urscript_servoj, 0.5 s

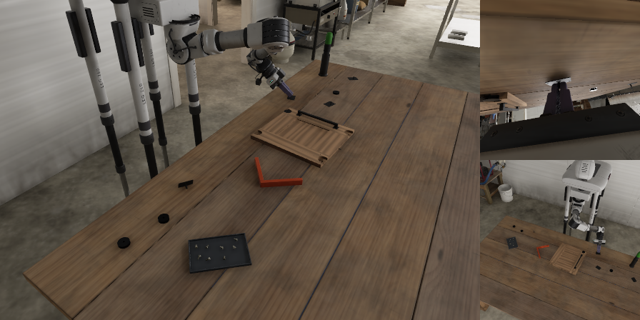R joints -7 106 -117 134 -136 89 -48, 529 353 23, 70 23 -67, -31 95 -1, 4. Torso joints 553. Base. Camera 1105 -910 672, -45 66 -60, 83 56 0
servoj([-0.1270, 1.8576, -2.0370, 2.3389, -2.3663, 1.5597, -0.8353])
rq_move(246)
set_torso([0.553])
set_base([0.000, 0.000, 0.0000])

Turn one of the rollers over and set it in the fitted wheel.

servoj([0.0209, 1.8769, -1.8538, 2.2194, -1.9567, 1.3229, -1.1674])
